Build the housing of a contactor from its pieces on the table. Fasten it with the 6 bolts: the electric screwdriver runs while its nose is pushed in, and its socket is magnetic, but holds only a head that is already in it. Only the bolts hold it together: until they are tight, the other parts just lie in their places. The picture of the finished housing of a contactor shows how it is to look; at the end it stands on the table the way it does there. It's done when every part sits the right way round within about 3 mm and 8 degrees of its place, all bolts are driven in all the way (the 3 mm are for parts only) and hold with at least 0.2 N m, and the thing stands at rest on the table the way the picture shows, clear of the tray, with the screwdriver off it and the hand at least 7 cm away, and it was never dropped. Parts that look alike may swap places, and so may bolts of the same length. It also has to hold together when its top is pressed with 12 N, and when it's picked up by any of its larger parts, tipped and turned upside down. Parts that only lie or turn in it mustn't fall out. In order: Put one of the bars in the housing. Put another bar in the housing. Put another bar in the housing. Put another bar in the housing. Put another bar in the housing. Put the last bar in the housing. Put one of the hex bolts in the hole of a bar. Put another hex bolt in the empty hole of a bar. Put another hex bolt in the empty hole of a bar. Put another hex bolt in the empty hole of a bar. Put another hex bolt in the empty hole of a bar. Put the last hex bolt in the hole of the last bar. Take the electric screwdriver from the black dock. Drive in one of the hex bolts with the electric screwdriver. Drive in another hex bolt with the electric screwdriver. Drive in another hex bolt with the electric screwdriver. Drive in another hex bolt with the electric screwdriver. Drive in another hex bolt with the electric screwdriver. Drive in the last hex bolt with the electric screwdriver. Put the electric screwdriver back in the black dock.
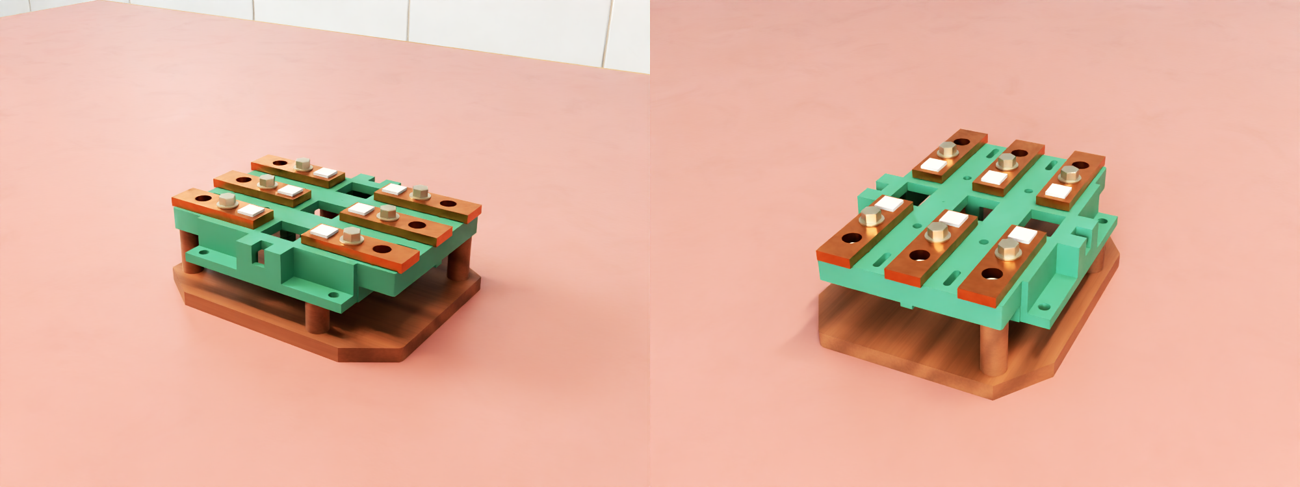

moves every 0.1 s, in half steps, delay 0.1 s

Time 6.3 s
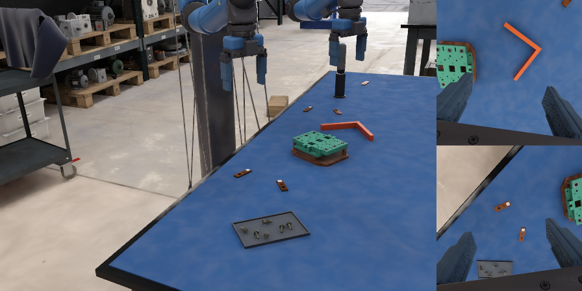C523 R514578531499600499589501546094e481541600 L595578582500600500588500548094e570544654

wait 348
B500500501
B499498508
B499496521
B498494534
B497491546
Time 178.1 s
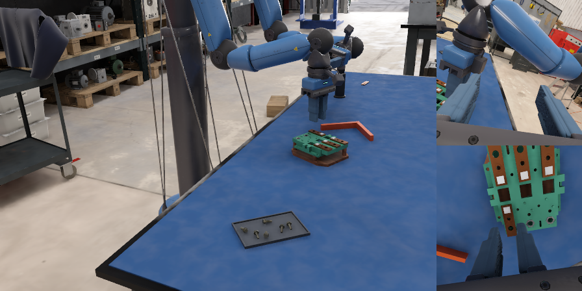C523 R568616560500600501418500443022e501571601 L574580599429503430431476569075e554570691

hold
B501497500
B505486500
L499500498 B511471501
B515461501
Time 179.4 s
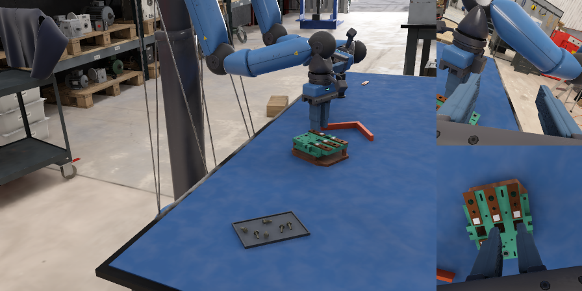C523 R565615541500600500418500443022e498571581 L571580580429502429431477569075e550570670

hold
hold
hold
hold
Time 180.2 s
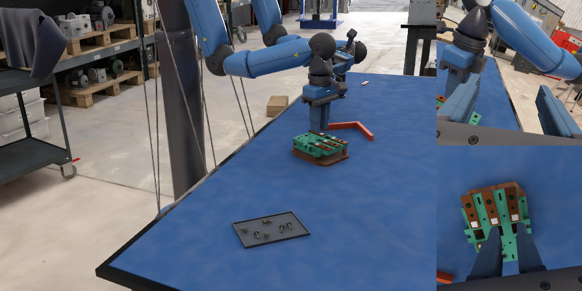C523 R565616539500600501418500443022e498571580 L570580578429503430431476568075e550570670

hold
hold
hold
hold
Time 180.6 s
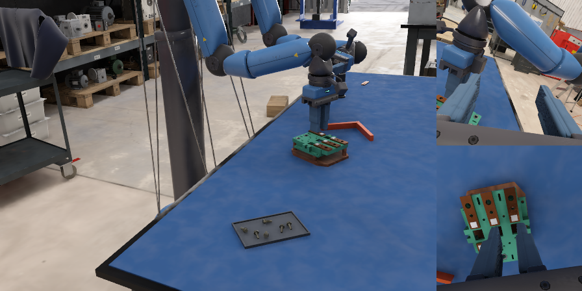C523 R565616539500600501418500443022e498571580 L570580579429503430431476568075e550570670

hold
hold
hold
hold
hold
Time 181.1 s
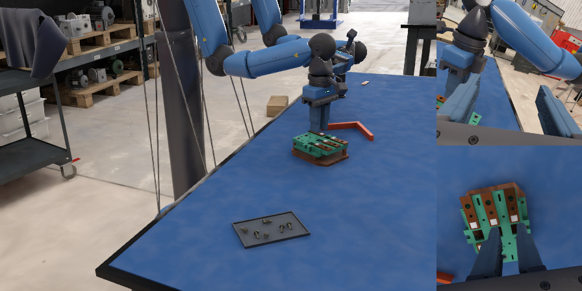C523 R565616539500600501418500443022e498571580 L570580578429503430431476568075e550570670

hold
hold
hold
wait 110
R496498493497502495500 L506502503501498497500
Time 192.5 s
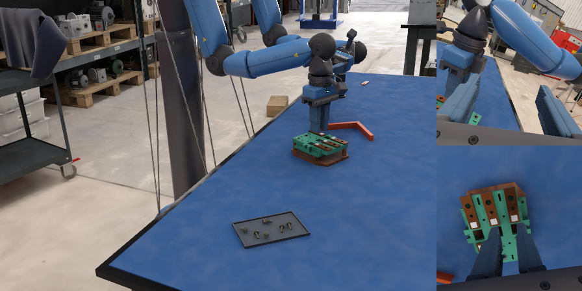C523 R565616539500600501418500443022e498571580 L570580578429503430431476568075e550570670

R491494480494506490500 L518504508499496494503
R479492463487510482500 L536506514500490488500
R472490447481516474500 L550508520502486483495
R463490429475522468500 L568512526501482477500
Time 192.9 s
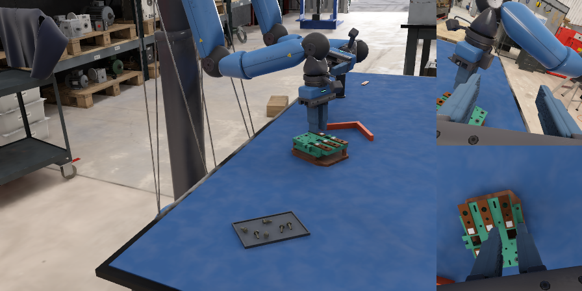C523 R562615535508600496416504446022e493572582 L575581580432506427427480566075e551570671

R457488412471526464500 L585514533502480471492
R454490402466526464500 L595516534504478470500
R452494398466528468500 L596516533507480471486
R448498399468528472500 L594516537508480470500
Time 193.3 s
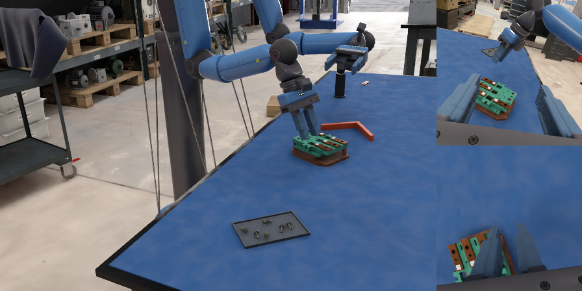C523 R553613516530591472410517460022e481574589 L592584587447520418416495553069e554570674

R446502400470526475500 L592516542508480470497
R449506414473522481500 L586516551509482467500
R456512430478520485500 L579512559512482464496
R470512450485514490500 L569510567513482463500
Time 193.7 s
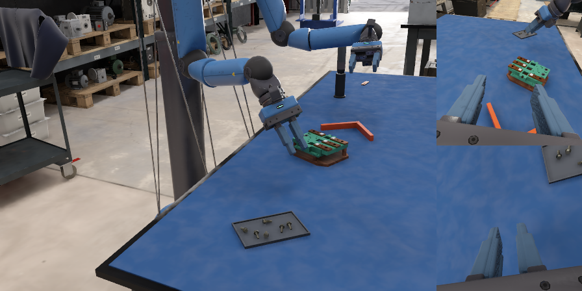C523 R541613494538574445408528473022e476575593 L615588598468538413409515540057e559569677

R480508468490510494500 L560508574514482460497
R490504483494506497500 L557508581516482459500
L557508585520482461496
L554508589521484463500
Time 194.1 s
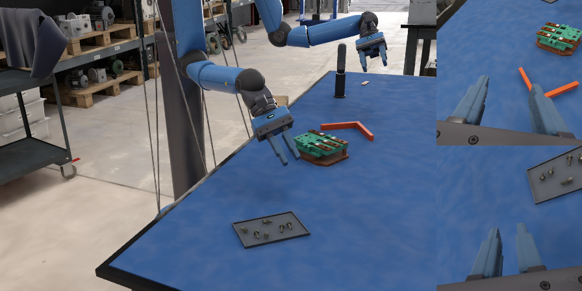C523 R537615488538569438407530477022e476575593 L627590613491552415412536531054e556570681

L554510589522486465497
L554510589525486467500
L554506589527486471496
L554504589528488473500
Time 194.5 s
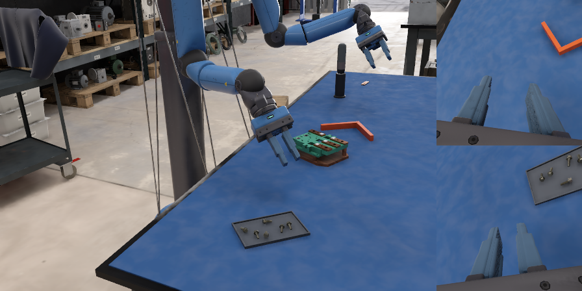C523 R537615488538569438407530477022e476575593 L640592633516564425421554529047e553571685

L554504591529490474496
L553506594529490479500
L552504597530490481497
L550504593532492484500
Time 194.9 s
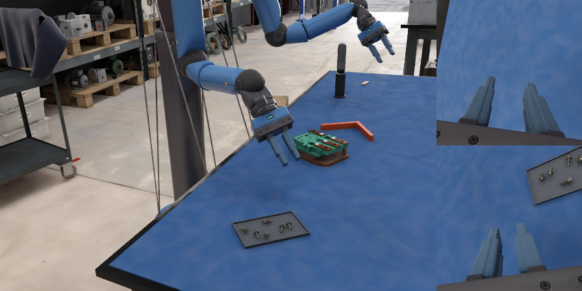C523 R537615488538569438407530477022e476575593 L653593656537575445430561536036e555570689

L549502592533494486497
L544510590531494490500
L535520591529494495500
L524532588528494500500
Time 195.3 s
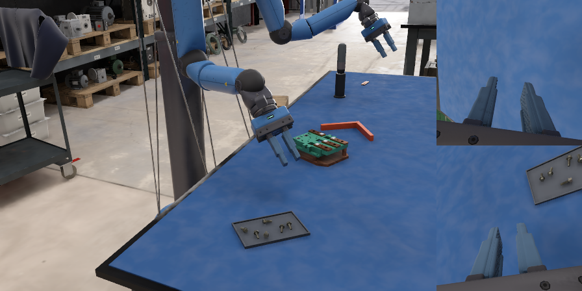C523 R537615488538569438407530477022e476575593 L662594675546581463434559546033e559569690

L512540583524494505500
L501548580522496511500
L494556579519496514503
L489560579519496517500
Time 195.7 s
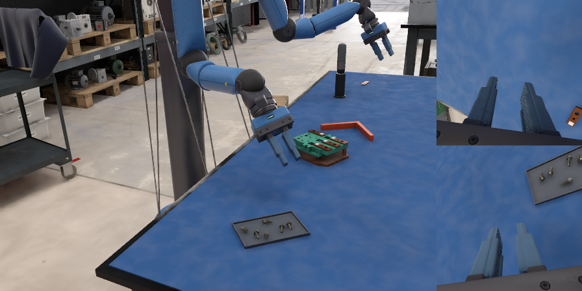C523 R537615488538569438407530477022e476575593 L665604696542589482429545555033e564567694

L488562580518496520500
L482564579515498523500
L477564577515498526496
L477564573511500528500
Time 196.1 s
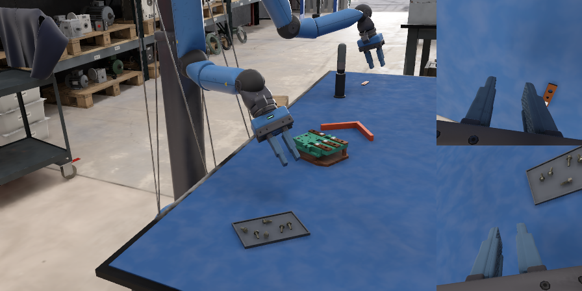C523 R537615488538569438407530477022e476575593 L663617711530595493423529557036e568565697

L481562568508502530500
L486556556507502528506
L490546540505500525500
L491532525503500517500
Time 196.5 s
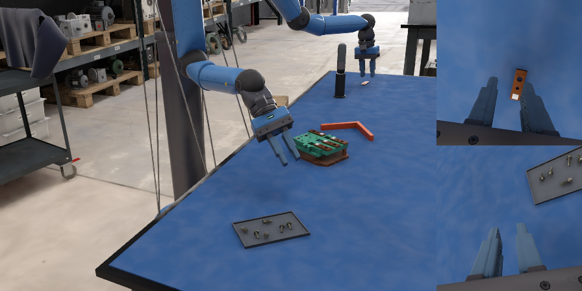C523 R537615488538569438407530477022e476575593 L659631726508600499420507559032e579558704

L495516512
L497506504501500502500
L500500500
hold
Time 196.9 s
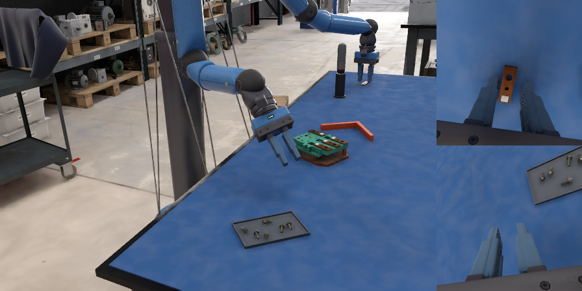C523 R537615488538569438407530477022e476575593 L658635730500600500419500559032e585552706

hold
hold
hold
hold
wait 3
